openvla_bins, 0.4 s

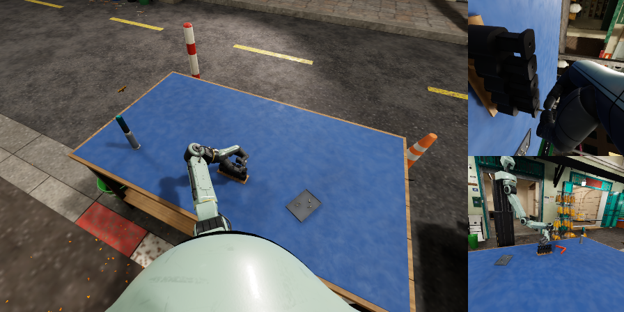R 52 57 946, 73 64 23, 45 -71 54, 0, tips 22 45 128, 25 68 131, 8 52 87, -13 48 77. Base. Camera 886, 0 -61 -79

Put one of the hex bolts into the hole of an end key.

128 128 130 128 128 128 0 128 128 128 128 128 128 128 128 128 128 128 128 128 128 128
